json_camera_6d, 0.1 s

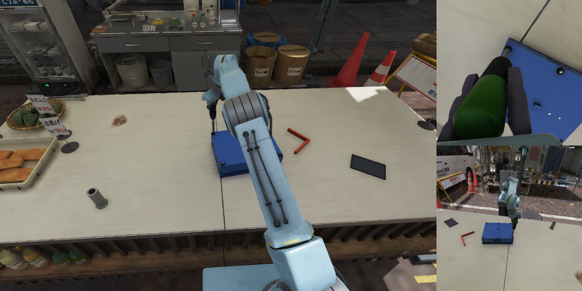R -16 -187 918, -24 49 84, 66 -55 51, 30. Base. Camera 794, 0 -70 -72
{"arm": {"position": [-0.016, -0.187, 0.918], "rotation": [-0.710, -0.676, 0.196, 0.663, -0.547, 0.511], "gripper": 0.030}, "base": [0.000, 0.000, 0.000]}

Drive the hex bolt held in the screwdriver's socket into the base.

{"arm": {"position": [-0.016, -0.187, 0.918], "rotation": [-0.710, -0.676, 0.196, 0.662, -0.546, 0.513], "gripper": 0.000}, "base": [0.000, 0.000, 0.000]}
